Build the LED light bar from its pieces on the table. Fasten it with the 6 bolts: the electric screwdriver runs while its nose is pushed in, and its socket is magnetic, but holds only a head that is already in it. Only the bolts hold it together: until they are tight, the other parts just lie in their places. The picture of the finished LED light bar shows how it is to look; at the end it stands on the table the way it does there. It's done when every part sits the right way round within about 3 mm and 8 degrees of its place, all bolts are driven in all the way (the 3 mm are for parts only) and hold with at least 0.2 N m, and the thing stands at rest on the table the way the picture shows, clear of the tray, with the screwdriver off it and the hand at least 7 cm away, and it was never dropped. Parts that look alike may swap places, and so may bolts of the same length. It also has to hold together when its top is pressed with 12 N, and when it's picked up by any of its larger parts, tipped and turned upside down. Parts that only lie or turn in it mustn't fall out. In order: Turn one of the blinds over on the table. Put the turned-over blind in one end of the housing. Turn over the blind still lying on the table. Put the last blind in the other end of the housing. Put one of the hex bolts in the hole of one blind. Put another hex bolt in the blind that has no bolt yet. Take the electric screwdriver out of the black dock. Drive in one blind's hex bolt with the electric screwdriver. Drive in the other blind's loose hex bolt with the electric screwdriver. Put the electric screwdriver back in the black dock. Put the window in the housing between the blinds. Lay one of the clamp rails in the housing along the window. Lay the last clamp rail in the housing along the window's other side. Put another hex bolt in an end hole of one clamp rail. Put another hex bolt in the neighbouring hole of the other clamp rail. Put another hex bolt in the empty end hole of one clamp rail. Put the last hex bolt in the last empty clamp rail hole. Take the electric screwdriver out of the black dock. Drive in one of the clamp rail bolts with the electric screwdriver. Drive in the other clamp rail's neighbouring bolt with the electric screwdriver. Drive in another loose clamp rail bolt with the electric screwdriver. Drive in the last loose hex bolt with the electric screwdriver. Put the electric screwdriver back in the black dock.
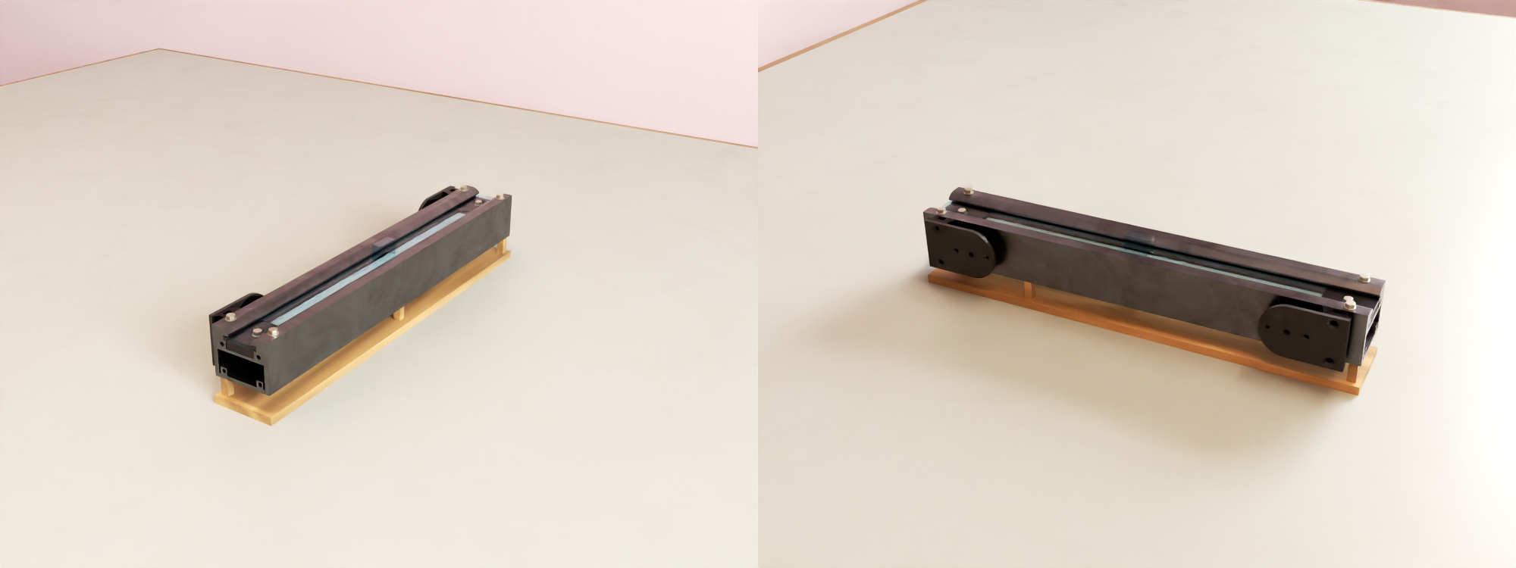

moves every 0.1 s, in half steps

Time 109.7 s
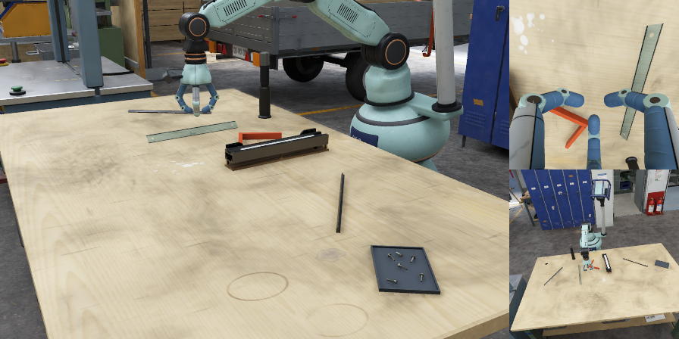C520 R457598637499600499493501600032t500476632i521512633m480511632e534510669

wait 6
R501500502t500498501i502501500m498502501
R500500511500506500500
R500500524500514500500
R500502541500524500500m499500500
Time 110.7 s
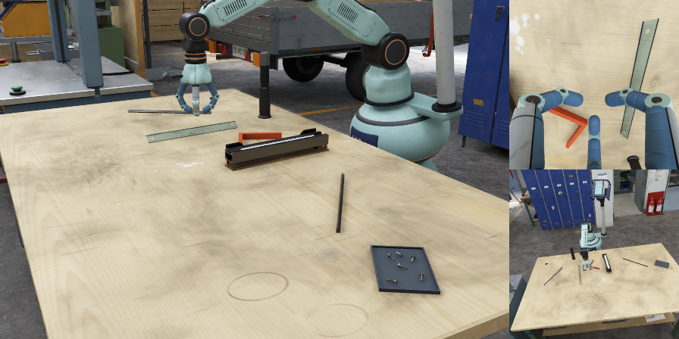C520 R457598639499600499496501600035t500474633i522513633m478513633e534509671

R501502554500530500500
R503500566500532500500
R500498581500534500500
R498500592500534500500
